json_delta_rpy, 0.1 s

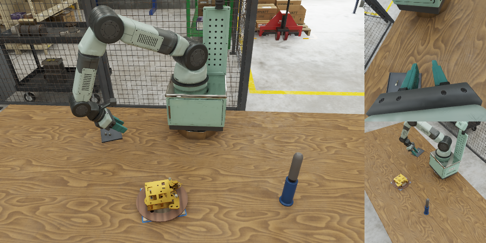R 142 -325 96, -43 50 -75, 83 54 -12, 36. Camera 1105 63 806, -82 -10 -57, -10 99 -3

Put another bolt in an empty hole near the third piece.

{"arm": {"position": {"x": -13.2, "y": -12.3, "z": -2.0}, "rotation": {"roll": 2.9, "pitch": 0.7, "yaw": -2.7}}}
